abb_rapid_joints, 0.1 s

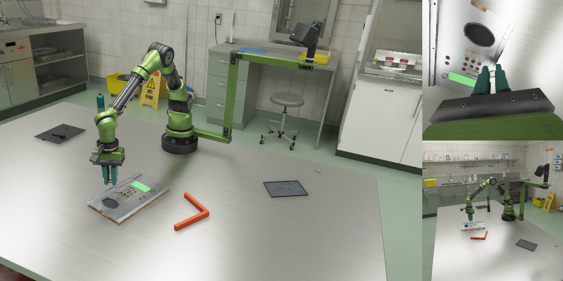R joints -7 34 -15 97 -4 58 128, 446 -39 59, 0 0 -100, 39 -92 0, 16. Camera 1200 601 703, -84 -31 -44, -38 92 7
MoveAbsJ [-6.7,34.4,-15.5,97.5,-4.1,57.7,127.9], vmax, fine, tool0;
g_MoveTo 15.6;

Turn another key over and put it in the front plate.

MoveAbsJ [-6.6,31.9,-10.1,100.7,-7.6,56.0,114.7], vmax, fine, tool0;
g_MoveTo 12.7;
